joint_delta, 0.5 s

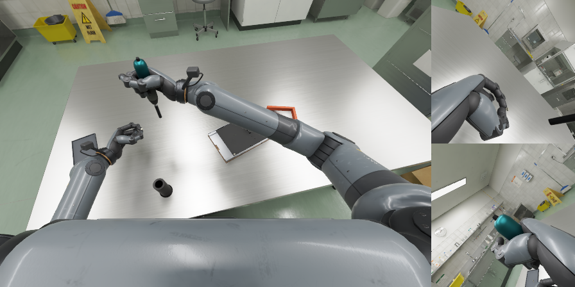R joints 45 25 -54 109 92 -15 51, 447 237 325, -52 85 5, 85 52 9, 0, tips 38 59 105, 24 38 69, 6 37 69, -13 33 63. L joints -32 29 4 126 71 -27 54, 470 275 103, 48 -86 -16, -82 -51 27, 0, tips 18 -41 107, 24 -52 108, 6 -44 65, -13 -42 58. Torso joints 634. Base. Head 0 60. Camera 118 0 612, 50 0 -87, 0 -100 0

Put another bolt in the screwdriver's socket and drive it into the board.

R531441523432585407432500t499503499i500509487m501508490r500509491 L534483493474692478461501t500499499i500504497m500500499r500500499 B500500500 E499500
